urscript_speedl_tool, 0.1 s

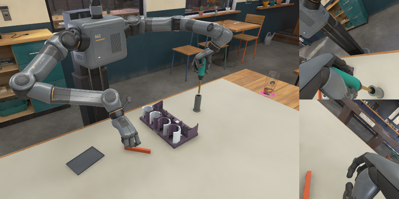R -90 618 657, 0 100 0, 62 0 -78, 2, tips 18 33 107, 25 60 109, 6 44 74, -13 40 66. L 294 457 1086, 8 99 -9, 96 -10 -28, 28, tips 17 -25 123, 26 -70 124, 6 -69 124, -14 -43 56. Base. Camera 731, -1 51 86, 100 1 0

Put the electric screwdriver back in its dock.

speedl(in_tool([0.000, 0.000, 0.000, 0.00, 0.00, 0.00]), a=5) # right
rq_move(251) # right
set_thumb([0.000, 0.000, 0.000]) # right
set_index([0.000, 0.000, 0.000]) # right
set_middle([0.000, 0.000, 0.000]) # right
set_ring([0.000, 0.000, 0.000]) # right
speedl(in_tool([0.005, -0.007, 0.056, 0.00, 0.00, 0.00]), a=5) # left
rq_move(222) # left
set_thumb([0.000, 0.000, 0.000]) # left
set_index([0.000, 0.000, 0.000]) # left
set_middle([0.000, 0.000, 0.000]) # left
set_ring([0.000, 0.000, 0.000]) # left
set_base([0.000, 0.000, 0.00])
